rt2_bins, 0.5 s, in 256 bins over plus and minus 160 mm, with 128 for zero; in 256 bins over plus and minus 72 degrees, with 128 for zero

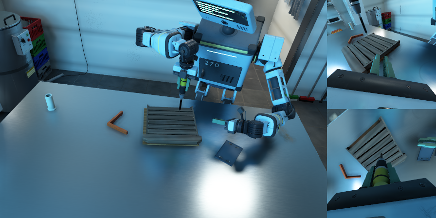R 492 -122 267, -1 0 -100, 0 100 0, 32. L 479 76 109, -25 -92 -30, -85 36 -39, 11. Base. Camera 1493 109 937, -74 -24 -63, -36 93 7

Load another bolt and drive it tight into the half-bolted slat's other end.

0 149 41 112 128 128 128 221 160 147 114 156 62 75 229 128 128 128
